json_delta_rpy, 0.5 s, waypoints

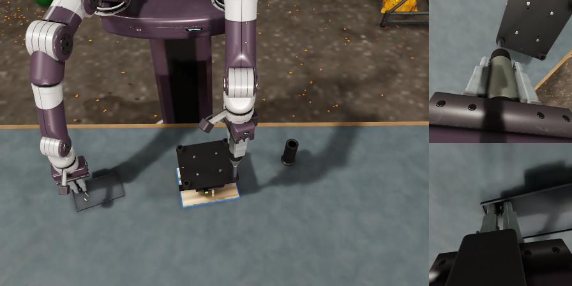R 505 -298 15, 0 1 -100, -30 95 1, 13. L 539 180 266, 2 0 -100, -95 -30 -2, 35. Base. Camera 1145 117 1101, -59 1 -81, 2 100 -1

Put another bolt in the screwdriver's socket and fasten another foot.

{"right": {"position": {"x": 2.0, "y": 0.0, "z": -2.0}, "rotation": {"roll": -0.5, "pitch": 0.0, "yaw": 0.5}, "grip": 0.00}, "left": {"position": {"x": -0.1, "y": -0.1, "z": -2.9}, "rotation": {"roll": -0.1, "pitch": -0.1, "yaw": -0.1}, "grip": 0.28}, "base": {"forward": 0.0, "left": 0.1, "turn_left": 0.0}}
